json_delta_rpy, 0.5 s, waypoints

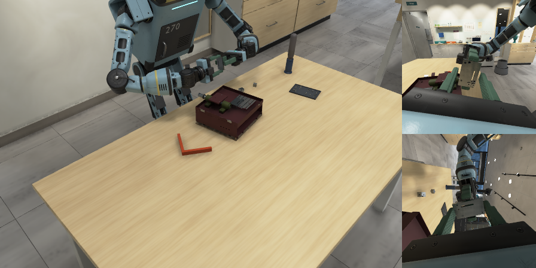R 397 -15 978, 2 100 0, -26 0 97, 65. L 398 5 978, -2 -100 0, -97 1 -25, 49. Base. Camera 1433 -1169 1768, -56 55 -62, 71 71 0

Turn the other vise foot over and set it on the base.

{"right": {"grip": 0.50}, "left": {"position": {"x": 2.7, "y": 28.6, "z": 0.2}, "rotation": {"roll": -0.1, "pitch": 0.0, "yaw": 0.0}, "grip": 0.49}, "base": {"forward": -0.1, "left": -0.2, "turn_left": 0.0}}
